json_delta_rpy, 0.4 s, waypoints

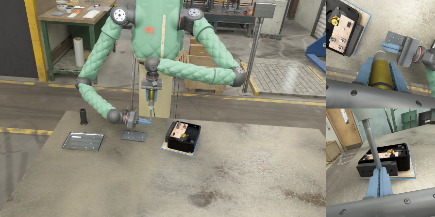R 643 7 107, 1 99 -12, 100 -1 0, 2. L 643 16 268, 0 0 -100, 0 -100 0, 34. Base. Camera 2036 102 1041, -86 -1 -51, -4 100 5

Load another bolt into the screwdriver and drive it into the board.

{"right": {"position": {"x": 0.2, "y": 0.1, "z": 1.7}, "rotation": {"roll": 0.0, "pitch": 0.0, "yaw": 0.1}, "grip": 0.13}, "left": {"position": {"x": -0.4, "y": -0.3, "z": -2.6}, "rotation": {"roll": -0.3, "pitch": 0.2, "yaw": -0.1}, "grip": 0.01}}
